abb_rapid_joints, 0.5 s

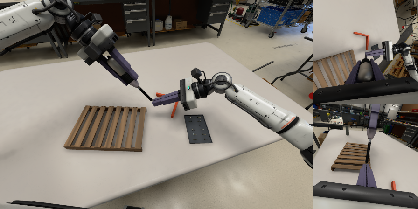R joints 57 29 -63 82 -70 54 -60, 515 54 111, 0 88 -48, 100 0 0, 2. L joints 94 49 -83 85 -59 78 36, 516 148 226, -1 -59 -81, 0 -81 59, 36. Torso joints 301. Base. Head 6 48. Camera 149 9 508, 66 7 -74, 11 -99 0
T_ROB_R: MoveAbsJ [57.4,28.5,-63.4,81.7,-69.6,54.1,-60.2], vmax, fine, tool0;
T_ROB_R: g_MoveTo 1.8;
T_ROB_L: MoveAbsJ [94.0,48.7,-83.3,85.2,-59.1,78.2,36.2], vmax, fine, tool0;
T_ROB_L: g_MoveTo 36.0;
Set_torso [301.2];
Set_base [0.0,0.0,0.0];
Set_head [6.4,48.0];

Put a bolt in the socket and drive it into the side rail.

T_ROB_R: MoveAbsJ [62.6,27.8,-67.1,82.8,-74.1,55.7,-52.5], vmax, fine, tool0;
T_ROB_R: g_MoveTo 0.0;
T_ROB_L: MoveAbsJ [94.1,48.7,-83.3,85.4,-59.2,78.2,36.3], vmax, fine, tool0;
T_ROB_L: g_MoveTo 0.5;
Set_base [0.0,0.1,0.0];
